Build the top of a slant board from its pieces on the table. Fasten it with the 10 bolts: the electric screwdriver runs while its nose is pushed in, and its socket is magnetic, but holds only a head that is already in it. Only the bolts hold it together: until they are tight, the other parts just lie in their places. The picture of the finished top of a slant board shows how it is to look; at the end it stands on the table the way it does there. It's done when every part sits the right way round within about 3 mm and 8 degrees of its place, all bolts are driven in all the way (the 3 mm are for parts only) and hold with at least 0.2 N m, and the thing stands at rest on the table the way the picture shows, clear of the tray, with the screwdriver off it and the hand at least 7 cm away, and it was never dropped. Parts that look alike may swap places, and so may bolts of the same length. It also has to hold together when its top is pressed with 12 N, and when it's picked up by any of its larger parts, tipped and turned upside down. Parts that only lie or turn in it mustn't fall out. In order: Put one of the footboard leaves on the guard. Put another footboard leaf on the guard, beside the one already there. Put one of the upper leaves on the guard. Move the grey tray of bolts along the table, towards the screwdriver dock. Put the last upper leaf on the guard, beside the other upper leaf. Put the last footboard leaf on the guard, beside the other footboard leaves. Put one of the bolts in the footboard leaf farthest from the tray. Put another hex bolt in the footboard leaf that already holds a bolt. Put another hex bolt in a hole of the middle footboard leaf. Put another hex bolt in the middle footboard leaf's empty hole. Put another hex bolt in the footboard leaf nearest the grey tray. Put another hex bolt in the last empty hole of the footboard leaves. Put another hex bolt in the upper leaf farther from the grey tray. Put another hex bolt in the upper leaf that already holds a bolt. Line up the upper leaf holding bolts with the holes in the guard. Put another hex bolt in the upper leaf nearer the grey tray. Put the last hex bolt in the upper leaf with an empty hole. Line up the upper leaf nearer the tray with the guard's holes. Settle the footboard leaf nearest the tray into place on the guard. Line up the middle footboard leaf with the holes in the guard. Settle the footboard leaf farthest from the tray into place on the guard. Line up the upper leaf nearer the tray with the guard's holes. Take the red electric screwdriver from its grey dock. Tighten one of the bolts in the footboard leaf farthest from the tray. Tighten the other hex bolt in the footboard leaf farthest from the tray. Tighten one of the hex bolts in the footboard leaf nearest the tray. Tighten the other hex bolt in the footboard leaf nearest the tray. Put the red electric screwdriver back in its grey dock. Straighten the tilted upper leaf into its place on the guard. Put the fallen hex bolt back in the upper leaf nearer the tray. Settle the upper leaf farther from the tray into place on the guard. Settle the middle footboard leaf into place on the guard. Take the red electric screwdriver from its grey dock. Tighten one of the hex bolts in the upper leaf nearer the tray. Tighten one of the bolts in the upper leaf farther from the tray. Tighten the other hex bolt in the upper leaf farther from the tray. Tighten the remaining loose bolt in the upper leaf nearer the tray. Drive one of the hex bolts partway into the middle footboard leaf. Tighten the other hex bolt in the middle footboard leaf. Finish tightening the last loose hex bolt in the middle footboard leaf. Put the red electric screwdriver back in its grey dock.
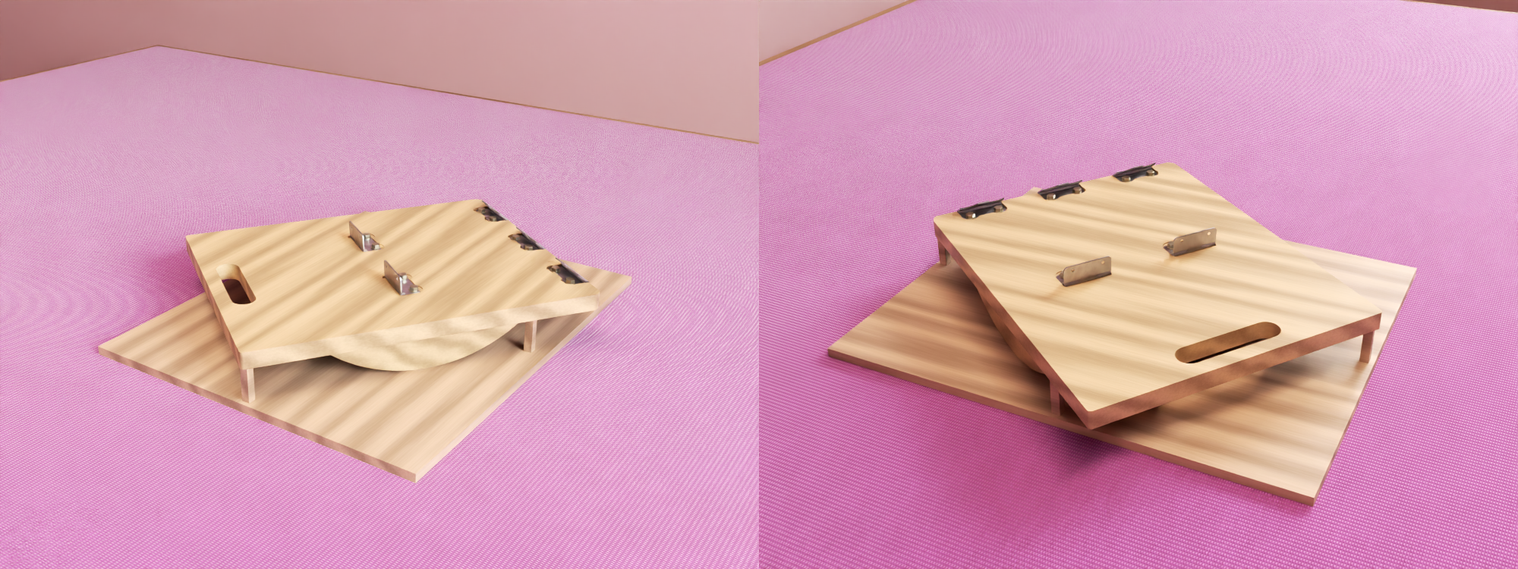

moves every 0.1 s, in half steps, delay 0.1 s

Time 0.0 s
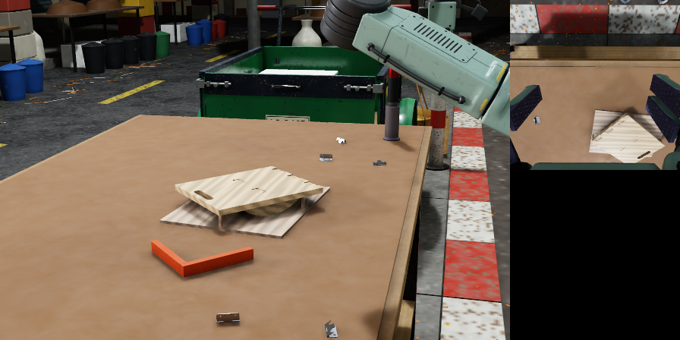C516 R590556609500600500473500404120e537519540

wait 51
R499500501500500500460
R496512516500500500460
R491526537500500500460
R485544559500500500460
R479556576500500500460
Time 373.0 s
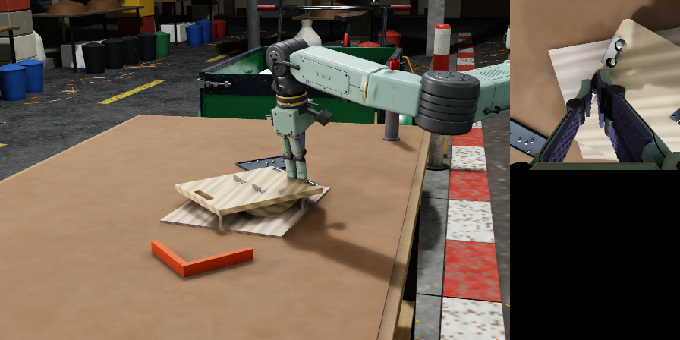C516 R519605611509599513447515417006e576556538

hold
R500502497
hold
R499504499
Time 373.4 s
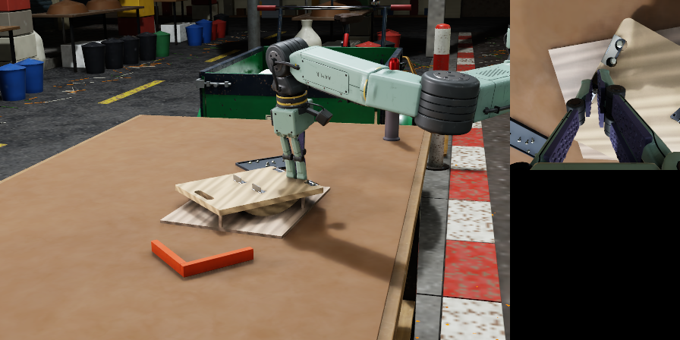C516 R519605611508599513447515417006e576556538

hold
R500504497
R500502497
R497502500
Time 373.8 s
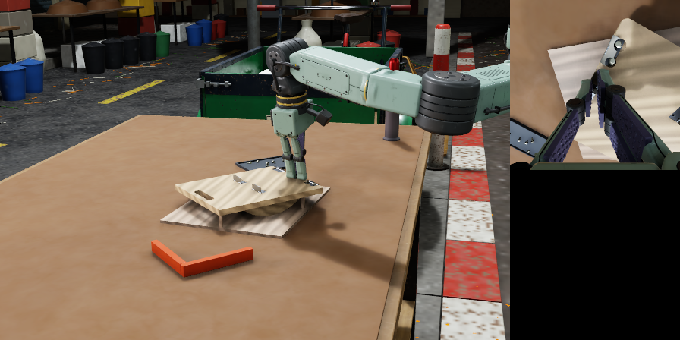C516 R518605610508599513447516417006e576556538

R497502500
R500502497
R500502497
R497502500
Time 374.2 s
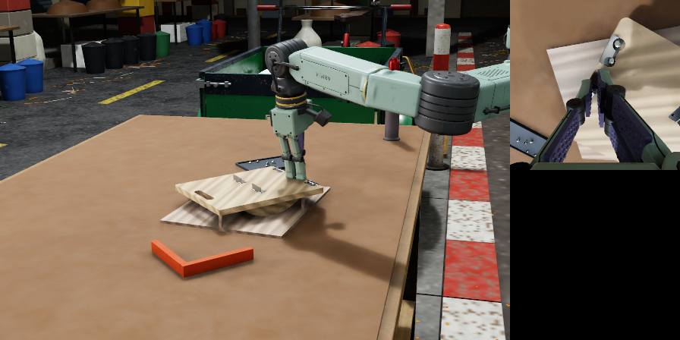C516 R518605610509599513447515417006e576556538

R497502500
R499502496
hold
R497502497
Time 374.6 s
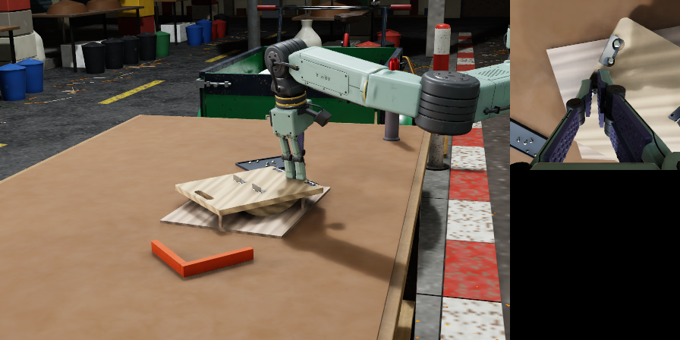C516 R518605610509599513447516417006e576556538

R497504500
hold
R499504499
R500504497
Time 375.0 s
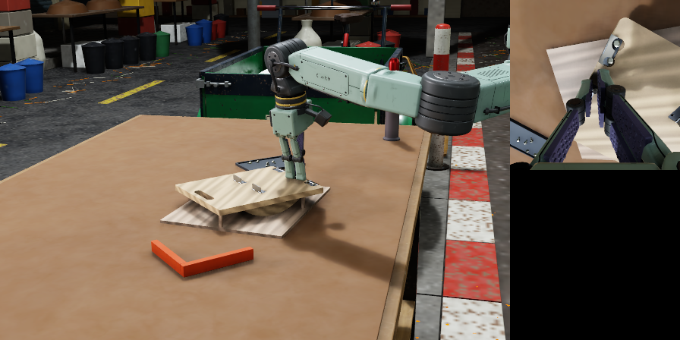C516 R518605610509599513447516417006e576556538

R503504497
R504502499
R503502500
R501502501
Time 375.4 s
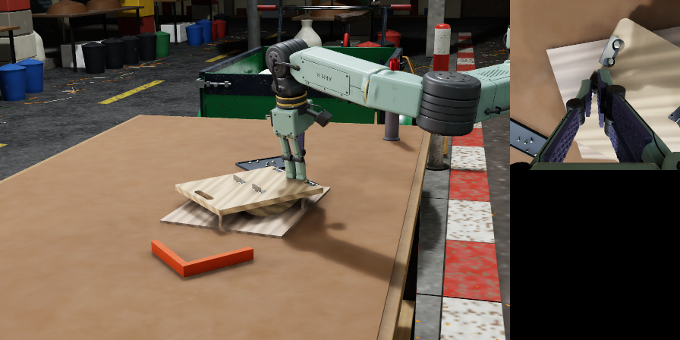C516 R518605610508599513447516417006e576556538

R499504501
R497502500
hold
R499504499
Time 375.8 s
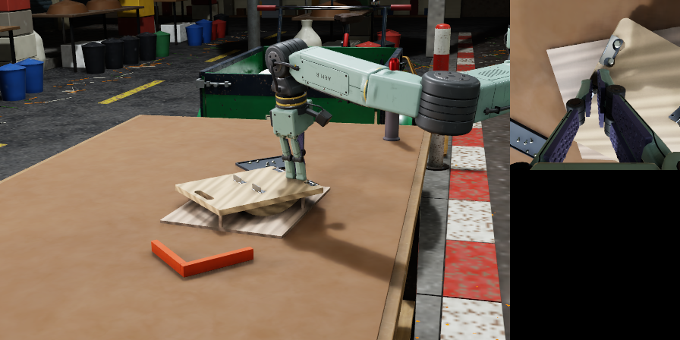C516 R518605610509599513447516417006e576556538

R499504499
hold
hold
hold
